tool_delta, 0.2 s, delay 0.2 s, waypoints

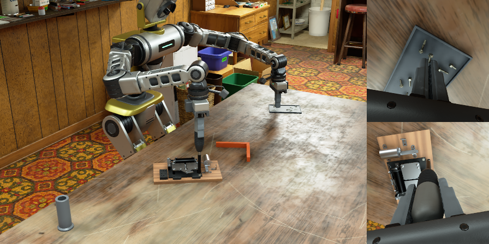R 41 666 1523, 2 100 0, 17 0 -99, 32. L 426 827 2186, 4 100 1, -16 0 99, 2. Base. Camera 853, -1 38 92, 100 2 0

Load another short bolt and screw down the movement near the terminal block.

R500500496500500500468 L503497495500500501498 B500500500
